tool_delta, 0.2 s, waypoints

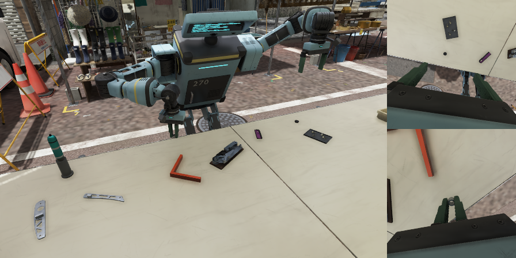R -108 567 875, -1 100 0, -98 0 20, 15. L 560 325 1060, 0 100 0, -95 0 -32, 110. Base. Camera 1413, -2 52 85, 100 3 0

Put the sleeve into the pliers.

R499500500500500500485 L499500500 B499533500
